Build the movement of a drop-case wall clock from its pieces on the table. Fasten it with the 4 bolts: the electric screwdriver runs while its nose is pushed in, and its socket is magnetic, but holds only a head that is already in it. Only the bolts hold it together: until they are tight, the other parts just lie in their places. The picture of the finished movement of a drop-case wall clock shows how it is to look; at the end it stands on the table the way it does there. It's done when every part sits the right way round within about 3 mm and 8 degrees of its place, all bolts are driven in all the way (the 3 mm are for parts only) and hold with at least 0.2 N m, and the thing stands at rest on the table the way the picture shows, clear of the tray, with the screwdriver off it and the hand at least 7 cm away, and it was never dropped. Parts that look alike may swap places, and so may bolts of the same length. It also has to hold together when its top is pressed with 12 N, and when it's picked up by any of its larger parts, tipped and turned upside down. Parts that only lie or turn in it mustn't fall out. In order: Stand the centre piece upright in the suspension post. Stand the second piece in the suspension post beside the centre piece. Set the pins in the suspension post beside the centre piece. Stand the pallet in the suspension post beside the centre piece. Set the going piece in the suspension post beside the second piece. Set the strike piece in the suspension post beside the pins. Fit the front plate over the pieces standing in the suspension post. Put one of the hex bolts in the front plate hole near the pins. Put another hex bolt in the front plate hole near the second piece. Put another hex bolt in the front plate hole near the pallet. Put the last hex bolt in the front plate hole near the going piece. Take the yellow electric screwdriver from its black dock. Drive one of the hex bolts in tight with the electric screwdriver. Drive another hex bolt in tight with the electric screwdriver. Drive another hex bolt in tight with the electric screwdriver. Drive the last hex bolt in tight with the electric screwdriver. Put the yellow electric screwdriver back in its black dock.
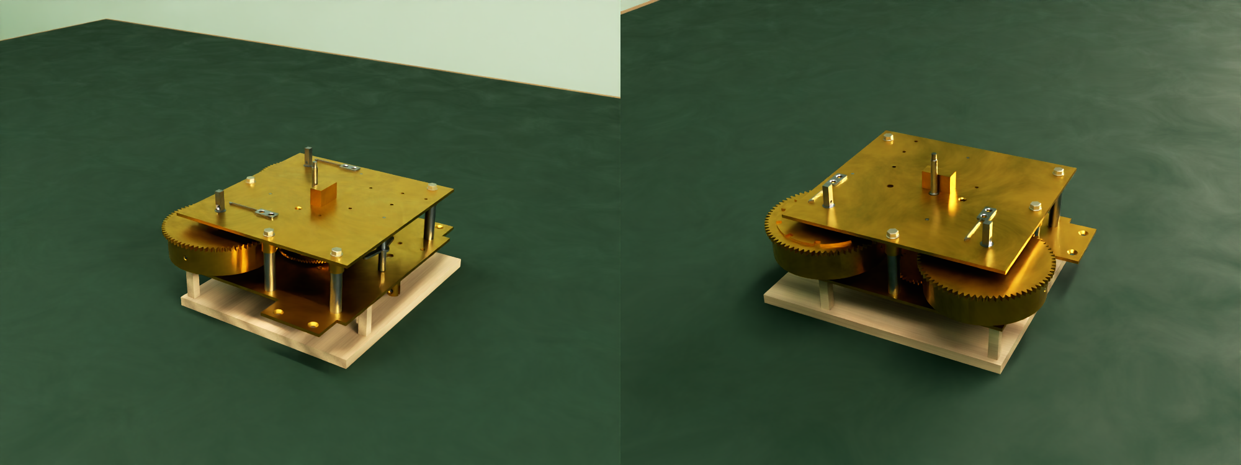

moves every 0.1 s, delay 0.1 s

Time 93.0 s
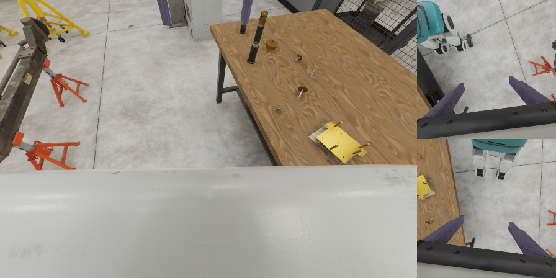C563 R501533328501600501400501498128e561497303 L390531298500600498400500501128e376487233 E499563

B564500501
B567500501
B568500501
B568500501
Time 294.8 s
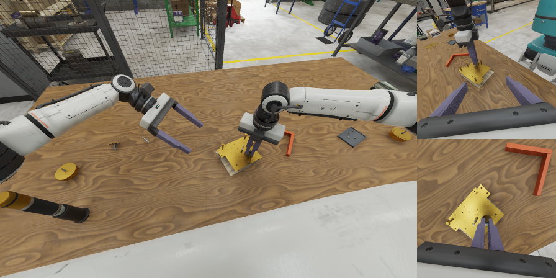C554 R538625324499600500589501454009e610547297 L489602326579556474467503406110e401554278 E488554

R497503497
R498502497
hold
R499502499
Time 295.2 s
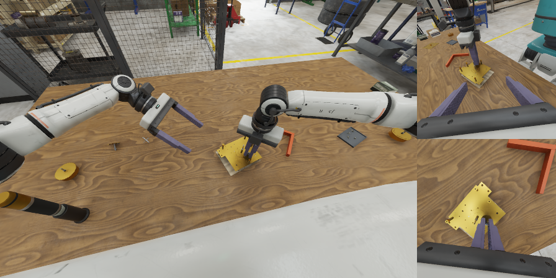C554 R537626323499600500589501454009e610548297 L489602326579556474467502406110e401554278 E488554

R500503500
R500502500
R500502500
hold
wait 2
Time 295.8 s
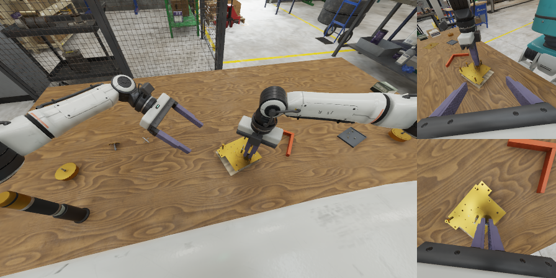C554 R537626322498600500589501454009e610548297 L489602326579556474467503406110e401554278 E488554

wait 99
R501501499
hold
R502500500
hold
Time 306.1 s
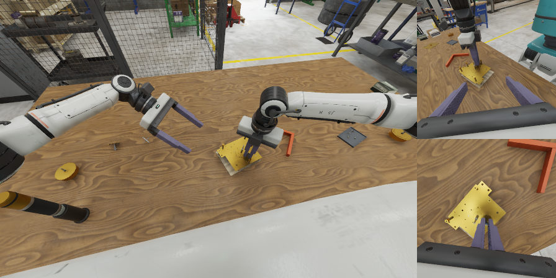C554 R537626322498600500589501454009e611548297 L489602326579556474467503406110e401554278 E488554

R501500501
hold
hold
R499501500
hold
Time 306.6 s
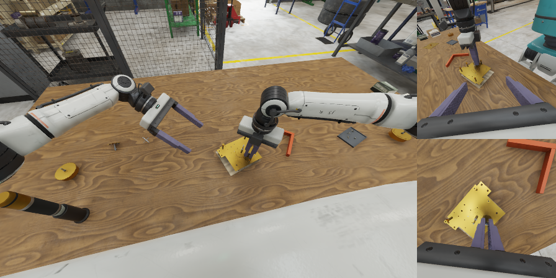C554 R537626322499600500589501454009e610548297 L489602326579556474467503406110e401554278 E488554

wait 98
R500500500
hold
R499499499
R498499499
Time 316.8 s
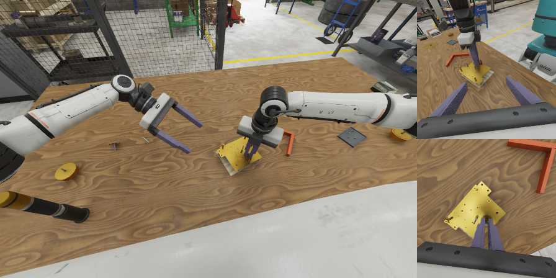C554 R537626322499600500589501454009e610548297 L489602326579556474467502406110e401554278 E488554

hold
hold
R501501501
hold
hold
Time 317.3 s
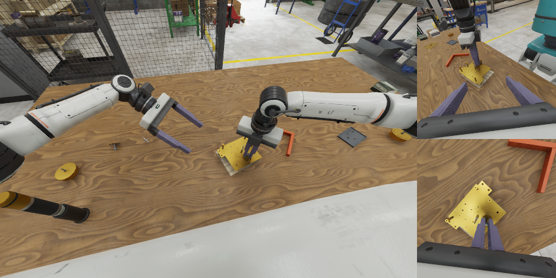C554 R537626322499600500589501454009e610548297 L489602326579556474467503406110e401554278 E488554

hold
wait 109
R500500501
hold
hold
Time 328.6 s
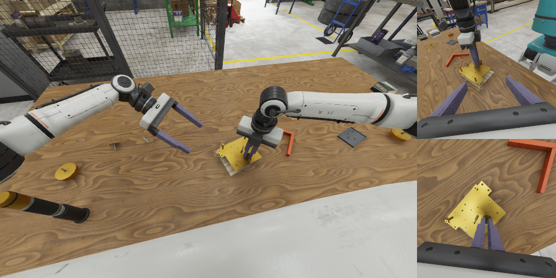C554 R537626323499600500589501454009e610548297 L489602326579556474467503406110e401554278 E488554

R500501500
hold
R500502499
hold
hold
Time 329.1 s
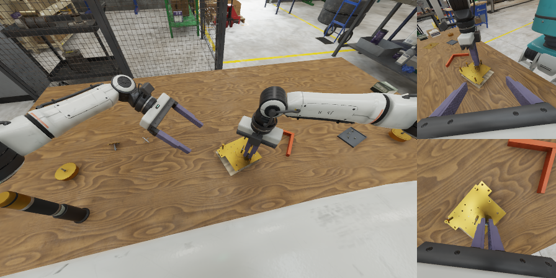C554 R537627322499600500589501454009e610548297 L489602326579556474467503406110e401554278 E488554

hold
hold
hold
hold
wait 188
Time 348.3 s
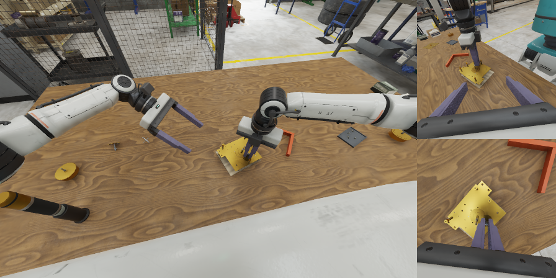C554 R537627322498600500589501454009e610548297 L489602326579556474467503406110e401554278 E488554

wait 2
R500499500
R501498500
R500497500
R500497500
hold
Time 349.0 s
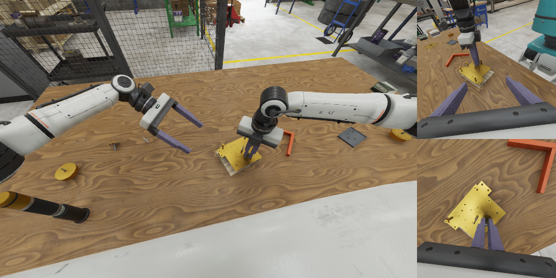C554 R537626322499600500589501454009e610548297 L489602326579556474467503406110e401554278 E488554

hold
hold
hold
hold
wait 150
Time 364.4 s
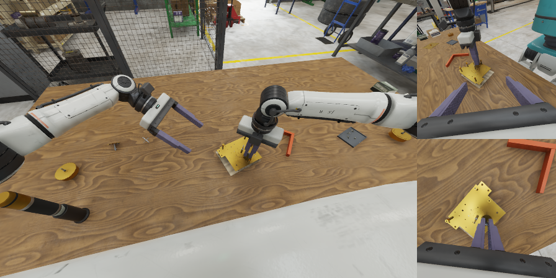C554 R537626322499600500589501454009e610548297 L489602326579556474467503406110e401554278 E488554

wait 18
R500499500500499500500
R500499500500498500500
R500500501500497500500
R500501500499497500500
R500502500499498500500
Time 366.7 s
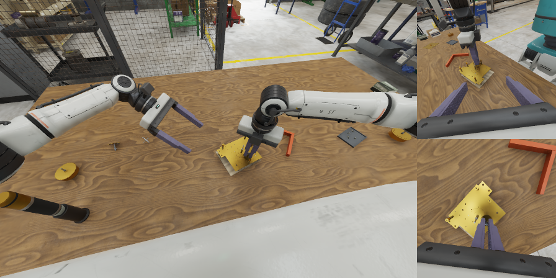C554 R537625322499600500590501457009e610548297 L489602326579556474467503406110e401554278 E488554

hold
R500501501
hold
R500501500
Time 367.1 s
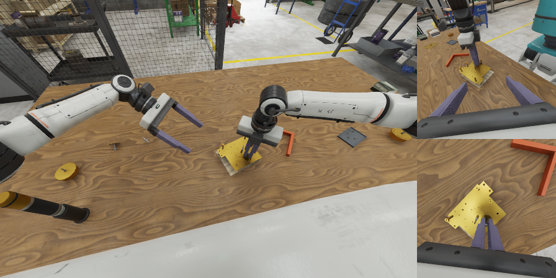C554 R537626323499600499591501458009e610548297 L489602326579556474467503406110e401554278 E488554

R500502500
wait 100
R500501500
hold
R500500500
R500500499
hold
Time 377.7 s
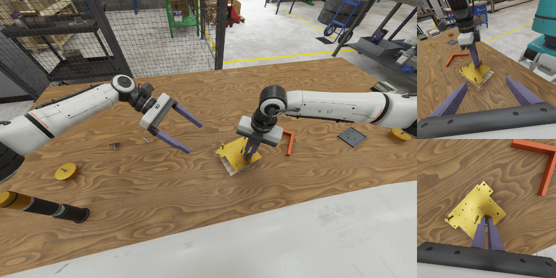C554 R537626322499600499591501458009e610548297 L489602326579556474467502406110e401554278 E488554

R500500499
hold
R500501500
R500501501
hold
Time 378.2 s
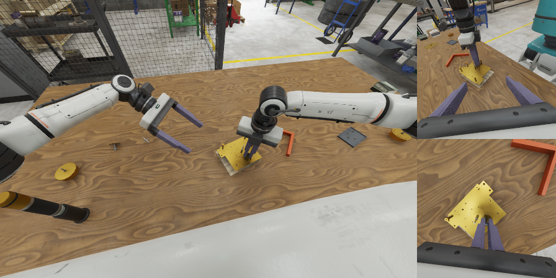C554 R537626322499600499591501458009e610548297 L489602326579556474467503406110e401554278 E488554

hold
hold
hold
hold
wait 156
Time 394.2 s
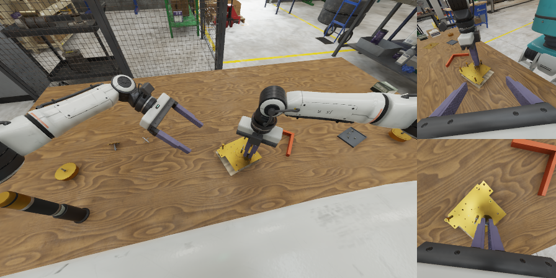C554 R537626322499600499591501458009e610548297 L489602326579556474467503406110e401554278 E488554

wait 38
R500501500
R499502500500500500514
R499502500500500500507
hold
hold
hold
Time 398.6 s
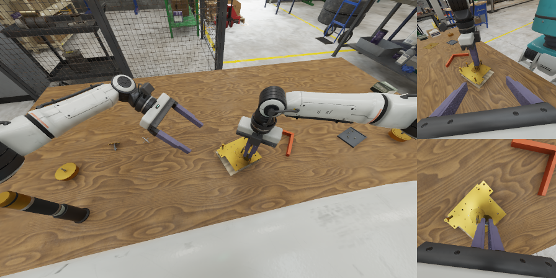C554 R537627322499600499591501458009e610549297 L489602326579556474467503406110e401555278 E488554

hold
hold
hold
hold
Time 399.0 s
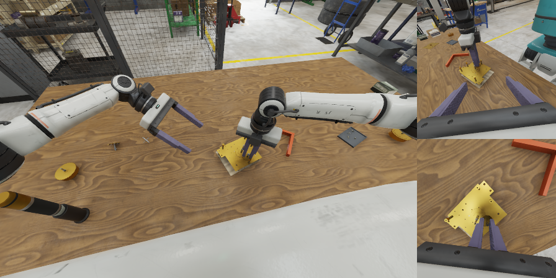C554 R536627322499600499591501458016e610549297 L489602326579556474467502406110e401554278 E488554

hold
hold
hold
hold
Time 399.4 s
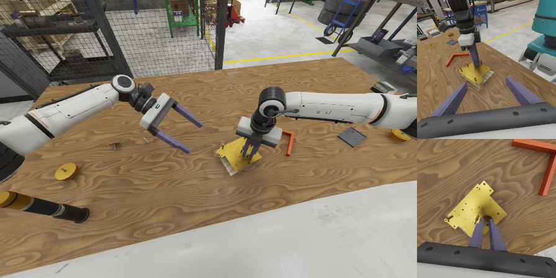C554 R536627322499600499591501458016e610549297 L489602326579556474467503406110e401554278 E488554

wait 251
R501500499
R502500499500500500484
hold
hold
hold
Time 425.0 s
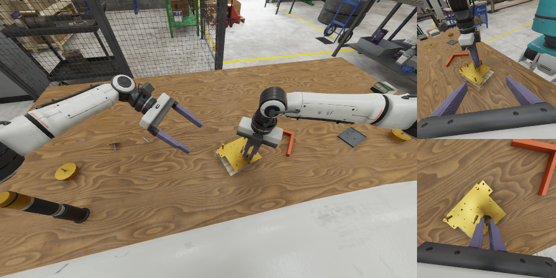C554 R537627322499600499591501458009e610549297 L489602326579556474467503406110e401554278 E488554

hold
hold
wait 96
R500499500
R500498500
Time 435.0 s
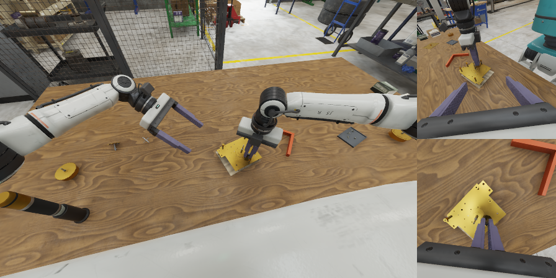C554 R537627322499600499591501458009e610549297 L489602326579556474467502406110e401554278 E488554

R500497500498500499500
R499497500497500498500
R499498501497500498500
R499498500498500498500
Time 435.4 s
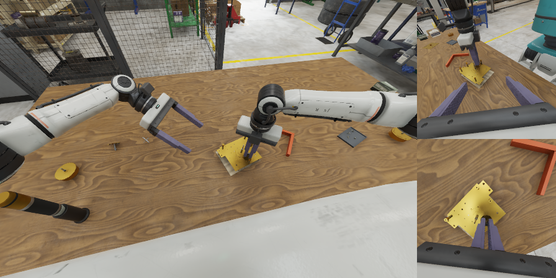C554 R537626322501600495591498458009e608548298 L489602326579556474467502406110e401554278 E488554

R500499500
hold
hold
hold
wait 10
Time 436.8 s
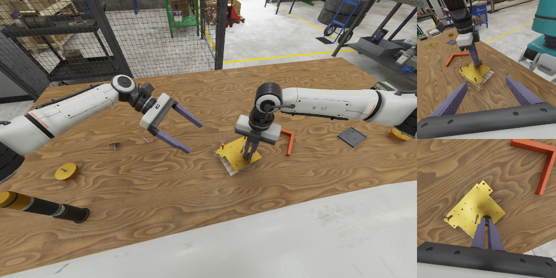C554 R537626322502600495591496458009e608548299 L489602326579556474467503406110e401554278 E488554

hold
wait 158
R500500500500499500500
R500501500499498500500
R500501500499498500500
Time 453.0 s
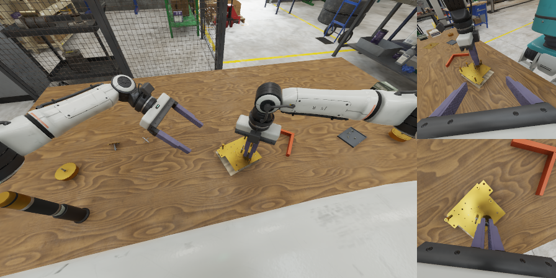C554 R537626322502600494591496459009e607548299 L489602326579556474467503406110e401554278 E488554

R500502500
R500502500
R500502501
R500502501
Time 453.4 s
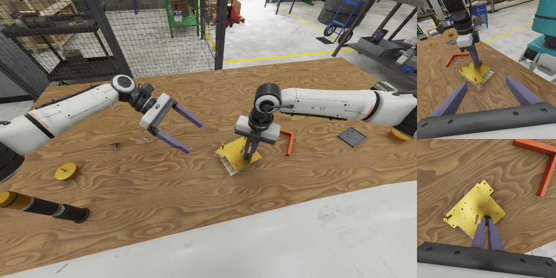C554 R537627322502600494592496460009e607549299 L489602326579556474467503406110e401554278 E488554

R501502501
hold
hold
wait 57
R500502500
